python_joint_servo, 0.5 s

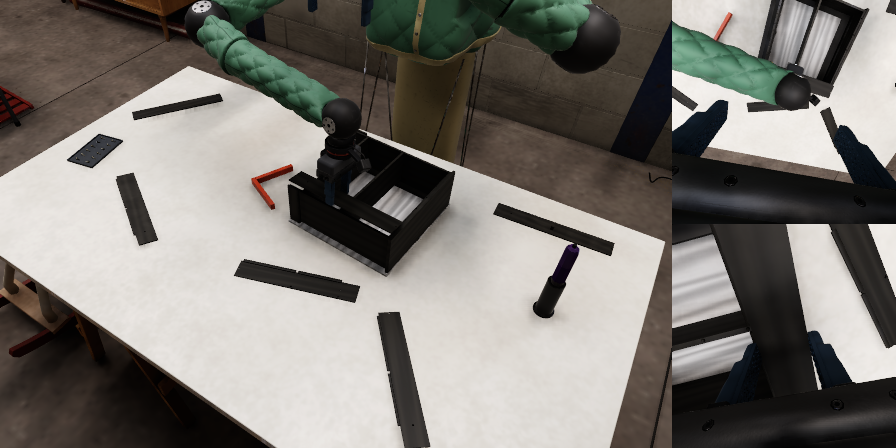R joints 80 16 -93 96 -106 85 -4, 740 130 914, 8 0 -100, 99 -10 8, 49. L joints 96 35 -66 106 103 -115 75, 693 103 1339, 0 0 -100, 0 100 0, 110. Torso joints 721. Base. Camera 1524 628 1758, -59 -38 -71, -54 84 0
right.servo_j([1.391, 0.281, -1.616, 1.673, -1.846, 1.477, -0.064])
right.gripper.move(0.049)
left.servo_j([1.681, 0.613, -1.149, 1.855, 1.802, -2.005, 1.311])
left.gripper.move(0.110)
torso.move(0.721)
base.move(0.000, 0.000, 0.000)

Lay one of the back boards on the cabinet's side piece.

right.servo_j([1.388, 0.287, -1.624, 1.682, -1.849, 1.483, -0.061])
right.gripper.move(0.040)
